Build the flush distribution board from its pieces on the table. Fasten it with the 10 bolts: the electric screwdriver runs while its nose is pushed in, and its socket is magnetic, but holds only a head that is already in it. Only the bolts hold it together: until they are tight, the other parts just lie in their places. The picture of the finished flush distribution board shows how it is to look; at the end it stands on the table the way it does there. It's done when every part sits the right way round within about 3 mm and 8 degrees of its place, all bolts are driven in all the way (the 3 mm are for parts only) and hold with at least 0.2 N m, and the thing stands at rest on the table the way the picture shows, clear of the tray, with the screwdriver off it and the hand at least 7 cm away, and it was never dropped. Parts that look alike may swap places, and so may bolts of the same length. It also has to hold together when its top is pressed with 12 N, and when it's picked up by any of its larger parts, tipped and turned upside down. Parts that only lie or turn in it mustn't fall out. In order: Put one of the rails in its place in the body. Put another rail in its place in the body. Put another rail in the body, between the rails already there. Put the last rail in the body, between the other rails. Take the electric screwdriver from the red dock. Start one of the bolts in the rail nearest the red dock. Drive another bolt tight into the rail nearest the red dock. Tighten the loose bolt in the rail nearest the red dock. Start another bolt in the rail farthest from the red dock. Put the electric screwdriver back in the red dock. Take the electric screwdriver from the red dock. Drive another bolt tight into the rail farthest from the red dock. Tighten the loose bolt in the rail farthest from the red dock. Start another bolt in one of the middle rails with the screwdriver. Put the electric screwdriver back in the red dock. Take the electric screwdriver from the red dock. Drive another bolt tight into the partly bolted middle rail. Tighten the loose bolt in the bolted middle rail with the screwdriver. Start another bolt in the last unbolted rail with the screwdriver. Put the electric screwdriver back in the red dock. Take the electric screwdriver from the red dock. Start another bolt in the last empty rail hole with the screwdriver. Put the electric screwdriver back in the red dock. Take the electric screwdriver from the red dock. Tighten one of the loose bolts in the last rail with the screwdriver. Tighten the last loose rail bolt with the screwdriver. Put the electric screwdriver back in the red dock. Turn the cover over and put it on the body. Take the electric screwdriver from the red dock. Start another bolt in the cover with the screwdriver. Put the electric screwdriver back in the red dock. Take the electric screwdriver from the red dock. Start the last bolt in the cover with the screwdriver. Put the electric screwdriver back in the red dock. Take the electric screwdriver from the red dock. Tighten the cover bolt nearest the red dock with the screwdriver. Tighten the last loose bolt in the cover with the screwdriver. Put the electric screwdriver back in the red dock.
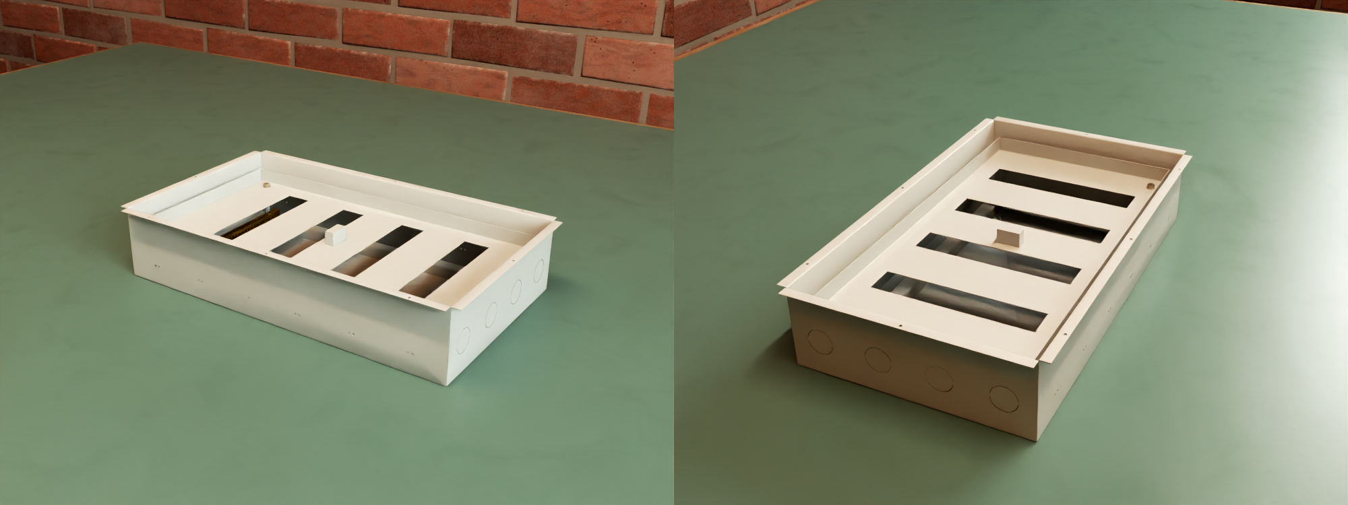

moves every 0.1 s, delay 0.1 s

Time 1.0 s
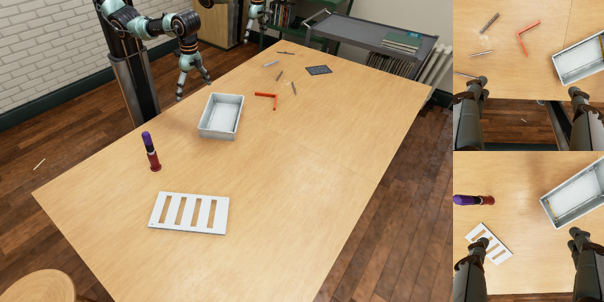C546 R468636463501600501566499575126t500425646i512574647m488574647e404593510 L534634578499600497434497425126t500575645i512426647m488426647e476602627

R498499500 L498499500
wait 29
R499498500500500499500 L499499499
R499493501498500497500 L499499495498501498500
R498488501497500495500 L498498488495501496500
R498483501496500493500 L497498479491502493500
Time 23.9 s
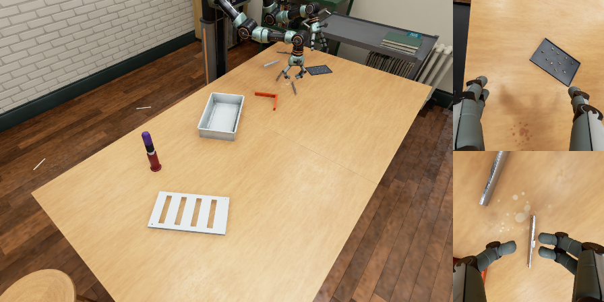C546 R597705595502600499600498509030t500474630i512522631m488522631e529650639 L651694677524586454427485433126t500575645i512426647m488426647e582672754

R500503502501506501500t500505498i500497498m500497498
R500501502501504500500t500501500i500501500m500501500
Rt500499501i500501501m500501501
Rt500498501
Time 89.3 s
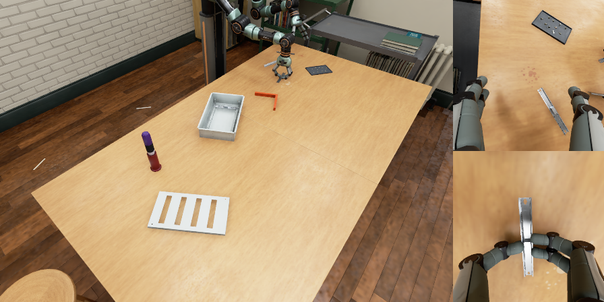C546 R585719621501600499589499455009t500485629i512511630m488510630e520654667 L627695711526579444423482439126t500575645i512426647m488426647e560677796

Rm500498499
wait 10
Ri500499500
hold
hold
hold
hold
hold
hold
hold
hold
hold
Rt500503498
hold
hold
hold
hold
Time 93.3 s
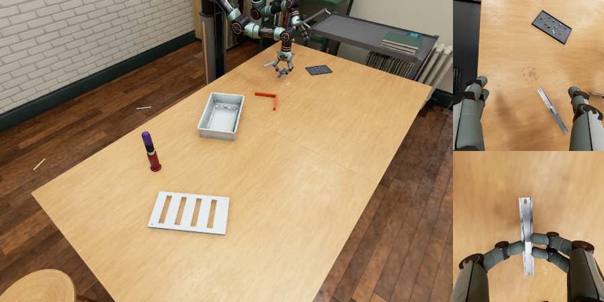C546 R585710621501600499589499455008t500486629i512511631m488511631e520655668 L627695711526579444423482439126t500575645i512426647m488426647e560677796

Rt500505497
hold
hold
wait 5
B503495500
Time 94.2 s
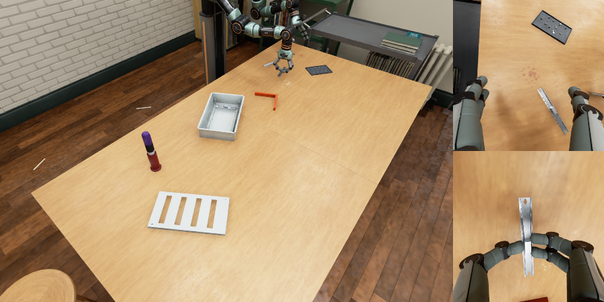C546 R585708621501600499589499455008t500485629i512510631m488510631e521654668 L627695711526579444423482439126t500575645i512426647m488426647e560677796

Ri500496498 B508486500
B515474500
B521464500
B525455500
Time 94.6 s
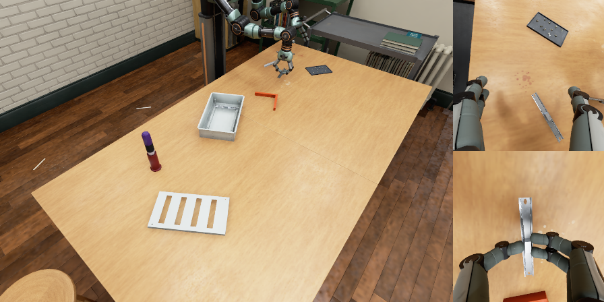C546 R584708613501600499589499455008t500485629i512510631m488510631e519654661 L626695703526579444423482439126t500575645i512426647m488426647e559677789

B529449500
B530448501
B529448501
B527451500
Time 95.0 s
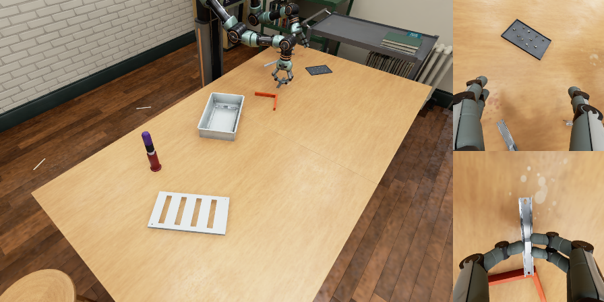C546 R579708587501600499589499455008t500485629i512510631m488510631e515654637 L621695677526579445423482439126t500575645i512426647m488426647e554677765

B525457500
B521465500
B514475500
B508485500
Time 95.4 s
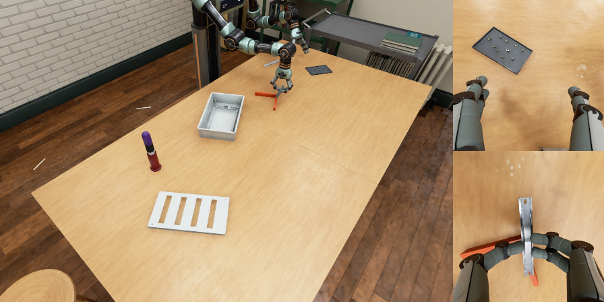C546 R575709566501600500589499455008t500485629i512510631m488510631e510655615 L617695656526579445423483439126t500575645i512426647m488426647e550677743

hold
hold
hold
R500499500
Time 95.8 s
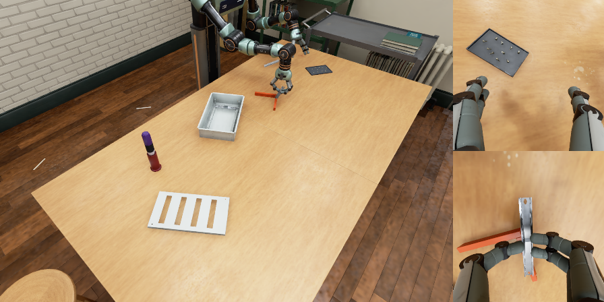C546 R574708565501600499589499455008t500485629i512510631m488510631e509655611 L616695655526579444423482439126t500575645i512426647m488426647e549677739

hold
hold
hold
hold
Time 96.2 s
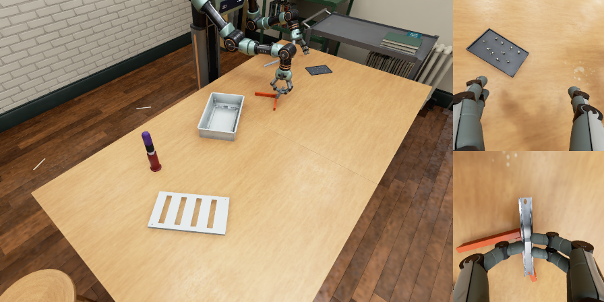C546 R574708564501600499589499455008t500485629i512510631m488510631e510654611 L616695654526579444423482439126t500575645i512426647m488426647e549677739

hold
hold
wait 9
Rt500505498
hold
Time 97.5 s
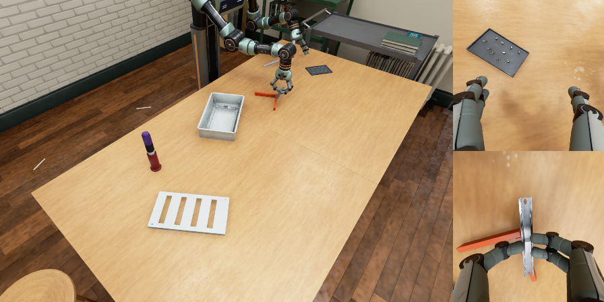C546 R574708564501600499589499455008t500485629i512510631m488510631e510654611 L616695654526579444423482439126t500575645i512426647m488426647e549677739

hold
Rt500505497
hold
hold
hold
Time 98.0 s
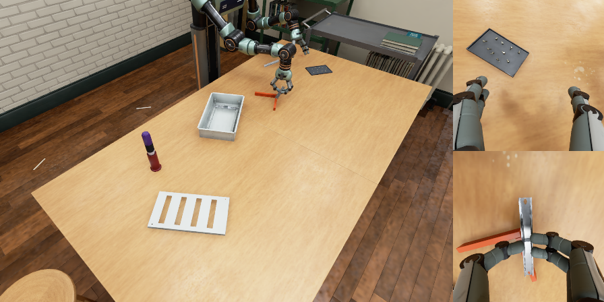C546 R574708564501600499589499455008t500486630i512510631m488510631e510654611 L616695654526579444423482439126t500575645i512426647m488426647e549677739

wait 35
R498499499
R494498496500503501500
R489497492501506502500
R481496484501510503500
R473495477501515504500
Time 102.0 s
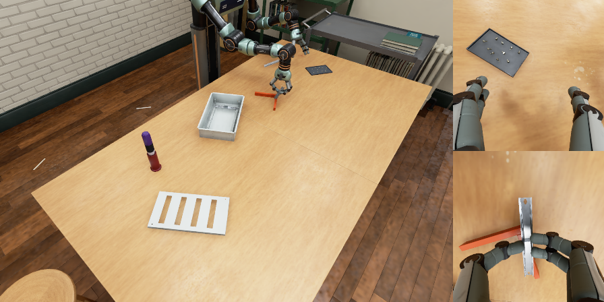C546 R572708563499600500587500451008t500486630i512510631m488510631e509654609 L616695654526579444423482439126t500575645i512426647m488426647e549677739

R468493471501519505500
R465492468501520505500
R463491466500521504500
R463491466499520503500
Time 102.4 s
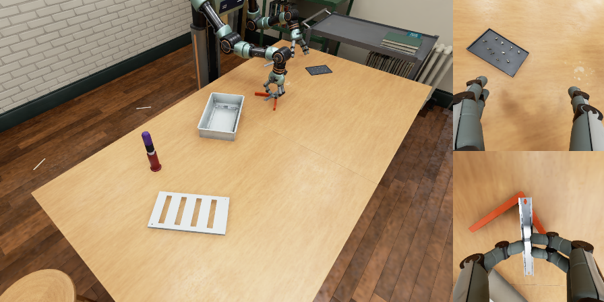C546 R559705550493600502571507430008t500486630i512510631m488510631e503654600 L616695654526579444423482439126t500575645i512426647m488426647e549677739

R464491465498520502500
R465492466498519501500
R465492465497518500500
R465492466496518499500
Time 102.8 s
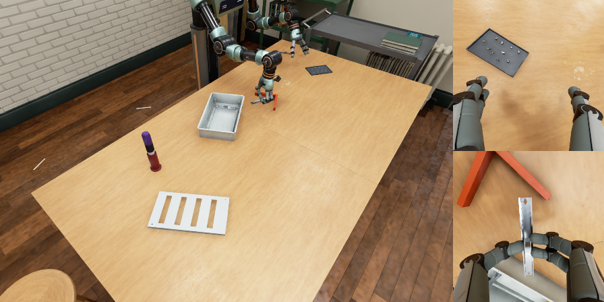C546 R543702535490599503546507411008t500486630i512510631m488510631e494652590 L616695654526579444423482439126t500575645i512426647m488426647e549677739

R464492466495517498500
R464492466494516498500
R463493467494516497500
R463495470494514497500
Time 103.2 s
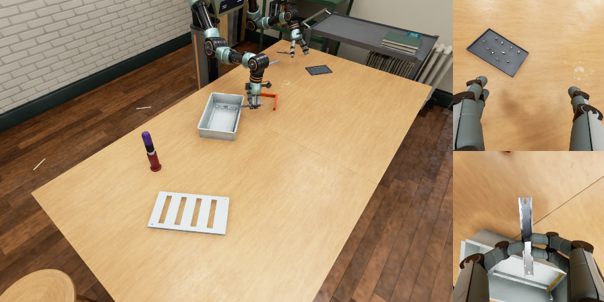C546 R527699519493600498521500402008t500486630i512510631m488510631e483650582 L616695654526579444423482439126t500575645i512426647m488426647e549677739

R463497472494513497500
R463498474494512497500
R463499477494511497500
R466502481495509497500
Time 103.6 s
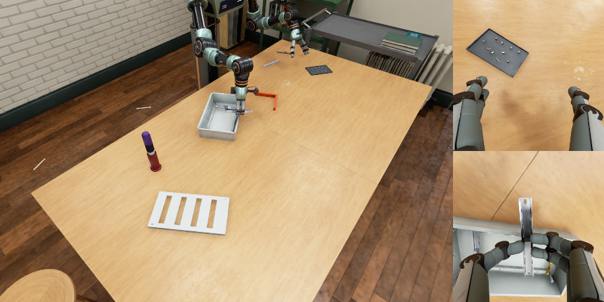C546 R511698506496599491500491400008t500486630i512510631m488510631e470649577 L616695654526579444423482439126t500575645i512426647m488426647e549677739

R470504486497507498500
R472504489497506499500
R475504492498506500500
R478504494498505500500
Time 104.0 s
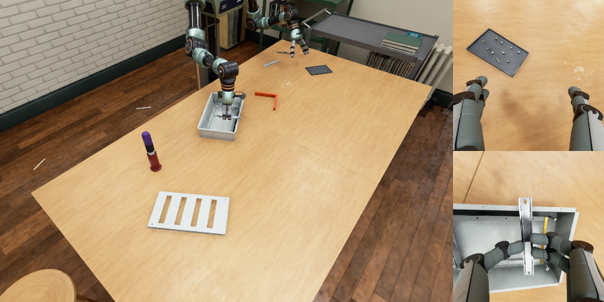C546 R498700499498599485488485402008t500486630i512510631m488510631e459648575 L616695654526579444423482439126t500575645i512426647m488426647e549677739

R482507497499503500500
R487509499499502500500
R492512500
R496514500500501500500
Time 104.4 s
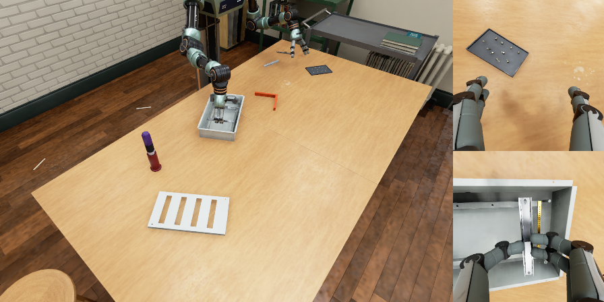C546 R490703497497599484483484403008t500486630i512510631m488510631e453648575 L616695654526579444423482439126t500575645i512426647m488426647e549677739

R499516501
R500517501
R500514501
R500511501
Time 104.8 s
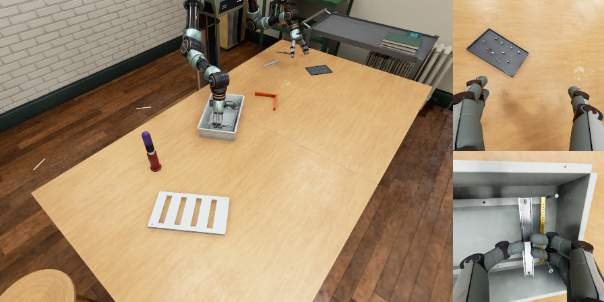C546 R489711496497599484482484403007t500486630i512510631m488510631e455649576 L616695654526579445423482439126t500575645i512426647m488426647e549677739

R500507501
R500503501t500505496
hold
hold
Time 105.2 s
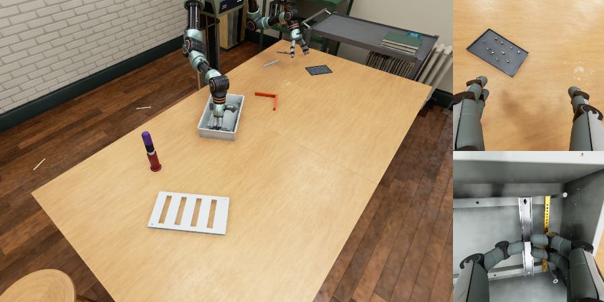C546 R489715496497599484482484403007t500486630i512510631m488510631e456650576 L616695654526579444423482439126t500575645i512426647m488426647e549677739

Rt500505497
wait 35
R500499502
hold
R500500502
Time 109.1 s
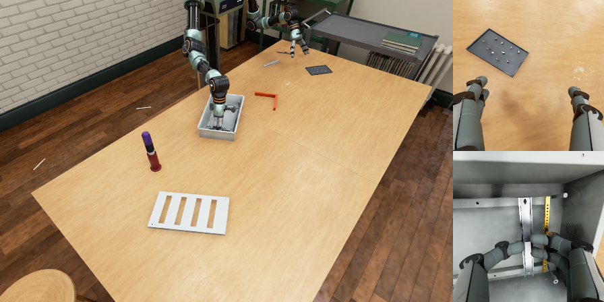C546 R489715496497599484482484403008t500486629i512510631m488510631e456650577 L616695654526579445423482439126t500575645i512426647m488426647e549677739

R500501501
R500502501
R500501501
hold
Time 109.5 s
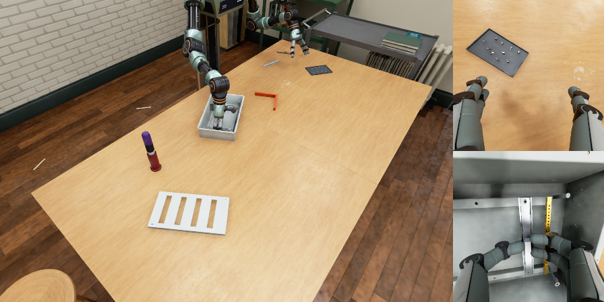C546 R489716496497599484482484403008t500486629i512510631m488510631e457650577 L616695654526579445423482439126t500575645i512426647m488426647e549677739

Rt500504498i500498499m500497498
Rt500501499i500499499m500499499
Rt500499500i500501500m500501500
Rt500497500i500502500m500502500
Ri500503500m500503500
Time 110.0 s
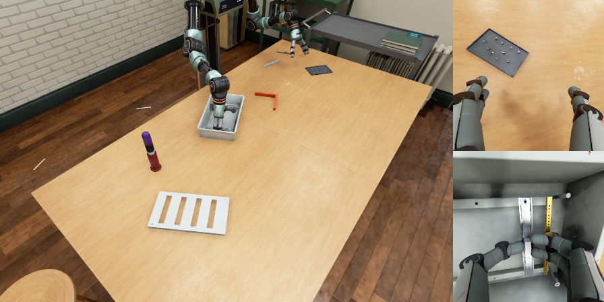C546 R489716496497599484482484403008t500486629i512511631m488510631e457650577 L616695654526579445423482439126t500575645i512426647m488426647e549677739

Ri500502500m500502500
Rt500497500i500505500m500505500
Rt500498500i500505500m500505500
hold
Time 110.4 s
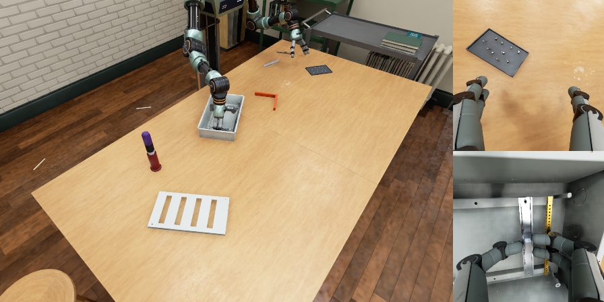C546 R489716496497599484482484403014t500483629i512513631m488513631e457650577 L616695654526579445423482439126t500575645i512426647m488426647e549677739

hold
hold
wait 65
R499496501
R500493501
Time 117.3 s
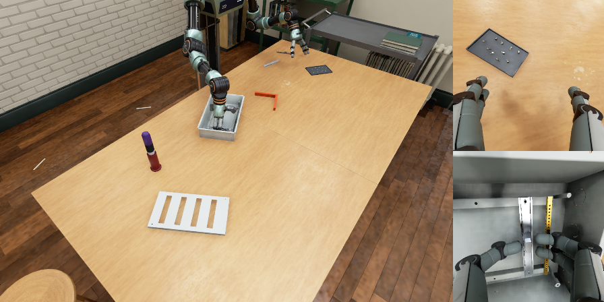C546 R489716496497599484482484403020t500481629i512518631m488517631e457650577 L616695654526579445423482439126t500575645i512426647m488426647e549677739

R500486501
R500478501
R500472502
R500469502
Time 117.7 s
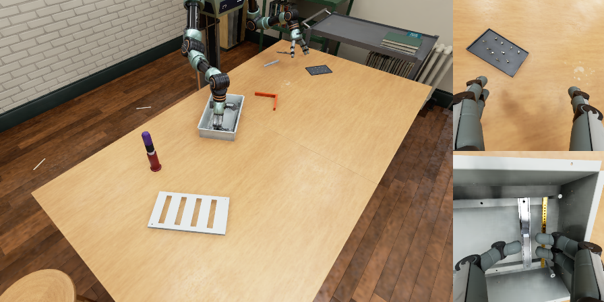C546 R489711496497599484482483403020t500481629i512518631m488517631e455650576 L616695654526579445423482439126t500575645i512426647m488426647e549677739

R499474501
R500483501
R500490501
hold
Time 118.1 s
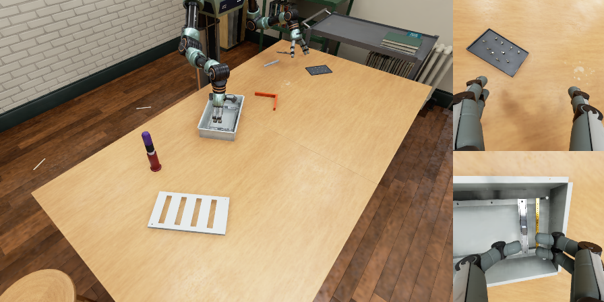C546 R489700497497599484482484403020t500481629i512518631m488517631e452648575 L616695654526579445423482439126t500575645i512426647m488426647e549677739

hold
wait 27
Lt500496500i500504500m500504500
L499500503500499501500t500488500i500512500m500512500
L499501507501499502500t500488500i500512500m500512500
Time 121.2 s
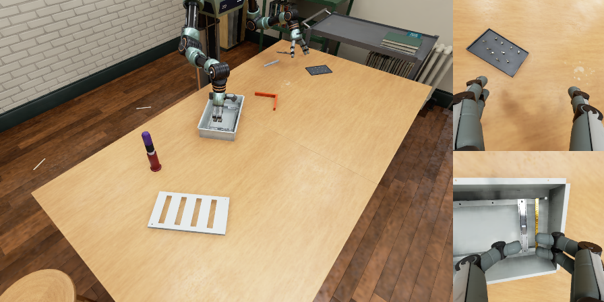C546 R489700497497599484482484403020t500481629i512518631m488517631e452647575 L616695654526579445423482439126t500574646i512427647m488427647e549677739

L497503512502498504500t500490500i500511500m500511500
L496504515503496505500t500493500i500511500m500511500
L495506519505495506500t500494500i500511500m500511500
L495507522506494507500t500494500i500511500m500511500
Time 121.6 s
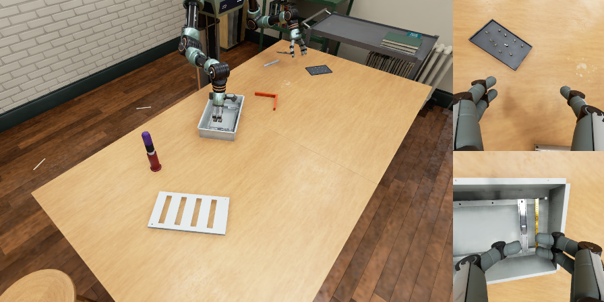C546 R489700497497599484482484403020t500481629i512518631m488517631e452647575 L615697659524582448426480435102t500561646i512442647m488442647e551676743

L495507524506494508500t500494500i500511499m500511499
L494507524506494508500t500493499i500511494m500511494
L494506524506494507500t500492500i500512490m500512490
L494506524506493507500t500491499i500513485m500513485
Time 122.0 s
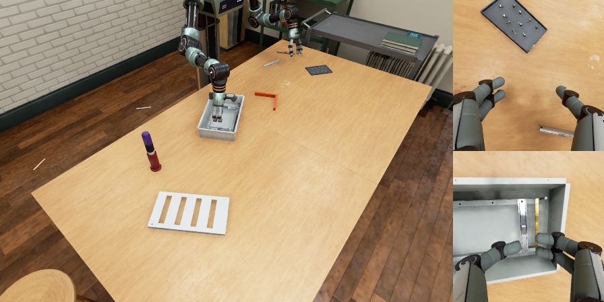C546 R489700497497599484482484403020t500481629i512518631m488517631e452647575 L613701669518589458435479427080t500553646i512456645m488456645e554674750

L494506525507493507500t500491496i500511489m500511489
L494505525507493507500t500491492i500510493m500510493
L494505525507493506500t500491489i500510498m500510498
L494505526508493506500t500488487i500506499m500506499
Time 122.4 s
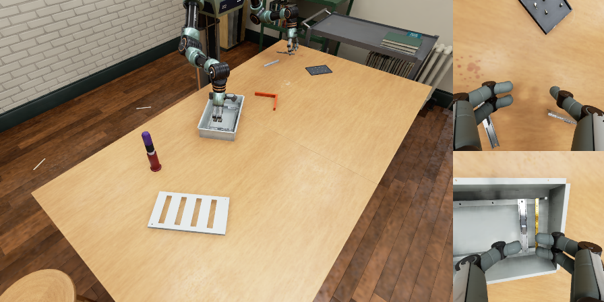C546 R489700497497599484482484403020t500481629i512518631m488517631e452647575 L610703679513594468445480419054t500542642i512471631m488471631e557671758

L495504526508493506500t500490491i500505500m500505500
L495503527509492506500t500492495
L494503528509492506500t500494499
L494502527509492505500t500495500
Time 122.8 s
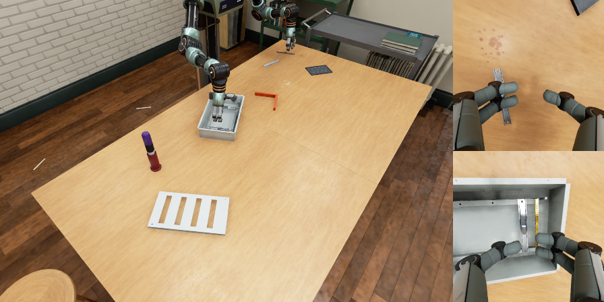C546 R489700497497599484482484403020t500481629i512518631m488517631e452647575 L608706691507598482457486411034t500529629i512478631m488478631e560667764

L495501524508493504500t500495500
L496500520507494504500
L496500516505496503500
L497500510503497501500
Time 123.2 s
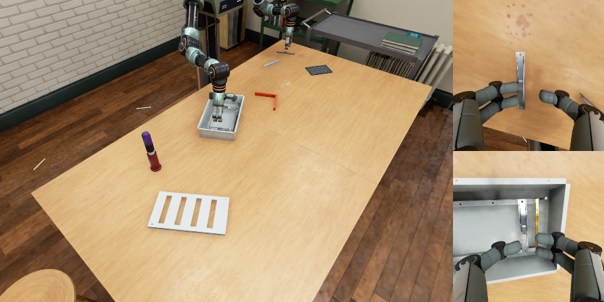C546 R489700497497599484482484403020t500481629i512518631m488517631e452647575 L605707701501600494468495406028t500523629i512478631m488478631e563662770

L499499505
L500499502501500500500
hold
hold
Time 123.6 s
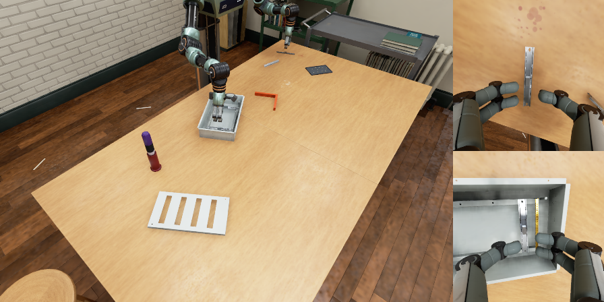C546 R489700497497599484482484403020t500481629i512518631m488517631e452647575 L605707704500600497470497405027t500523629i512478631m488478631e564661771

hold
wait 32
L499501501
L499504501
L500509501
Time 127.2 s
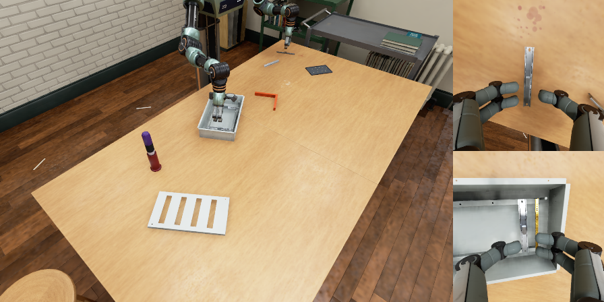C546 R489700497497599484482484403020t500481629i512518631m488517631e452647575 L605707704500600498470498405027t500523629i512478631m488478631e563661771

L500515501
L500517501
L500517501
L500514501
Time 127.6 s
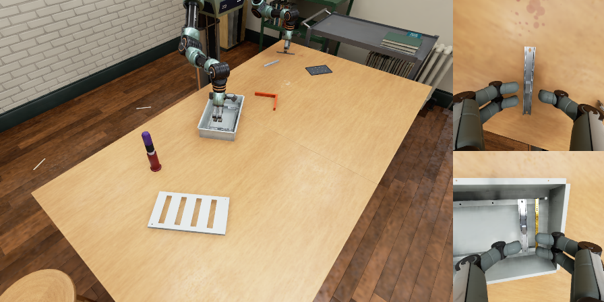C546 R489700497497599484482484403020t500481629i512518631m488517631e452647575 L605714704500600498470498405027t500523629i512478631m488478631e560664769

L499510501
L499506501
L499503501
hold
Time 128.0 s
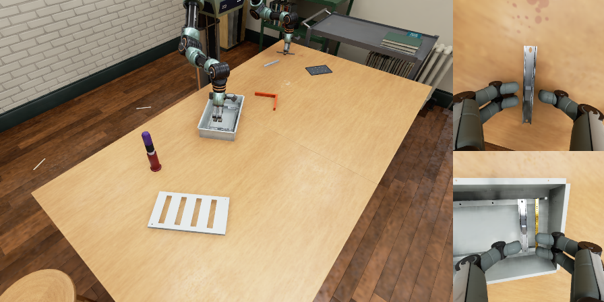C546 R489700497497599484482484403020t500481629i512518631m488517631e452647575 L605718704500600498470498405027t500523629i512478631m488478631e557666767

hold
hold
hold
hold
hold
hold
hold
hold
L500500501
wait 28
L500501501
L500502501t500496500i500505500m500505500
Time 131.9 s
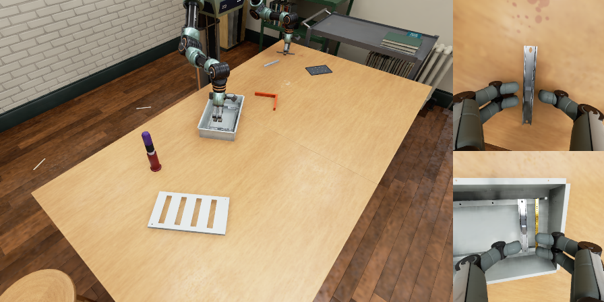C546 R489700497497599484482484403020t500481629i512518631m488517631e452647575 L605719704500600498470498405027t500523629i512478631m488478631e556666767

hold
Li500505500m500505500
Lt500497500i500505500m500505500
Lt500497500i500505500m500505500
